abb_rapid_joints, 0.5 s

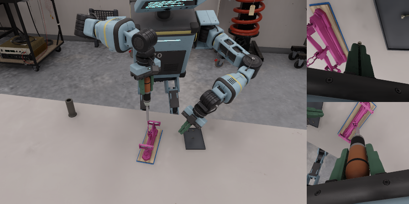R joints 145 23 -106 79 -63 91 20, 554 -124 337, 0 1 -100, 53 -85 -1, 30. L joints 100 32 -91 91 96 -50 11, 535 42 73, 4 -57 -82, 66 64 -41, 2. Torso joints 411. Base. Camera 1341 -170 861, -80 7 -60, 9 100 0
T_ROB_R: MoveAbsJ [144.5,22.6,-106.4,78.8,-63.1,90.7,20.2], vmax, fine, tool0;
T_ROB_R: g_MoveTo 30.1;
T_ROB_L: MoveAbsJ [100.2,32.5,-91.0,90.5,95.5,-50.5,10.8], vmax, fine, tool0;
T_ROB_L: g_MoveTo 1.7;
Set_torso [411.4];
Set_base [0.0,0.0,0.0];

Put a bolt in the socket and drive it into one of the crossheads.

T_ROB_R: MoveAbsJ [140.0,7.9,-106.0,62.3,-63.3,90.5,22.7], vmax, fine, tool0;
T_ROB_R: g_MoveTo 0.0;
T_ROB_L: MoveAbsJ [94.1,32.0,-85.3,85.4,109.6,-41.4,45.5], vmax, fine, tool0;
T_ROB_L: g_MoveTo 0.4;
Set_base [-0.1,-0.1,0.0];
